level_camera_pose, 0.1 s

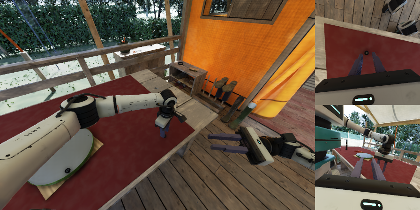R 214 381 196, -100 0 9, 9 -1 100, 32. L 42 539 334, -1 100 0, -55 0 -84, 36. Base. Camera 590, 0 69 72, 100 0 0
R553595299400500509509499600032 L510635334499600500445500416036 B500500500

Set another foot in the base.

L511636334499600500445500416030
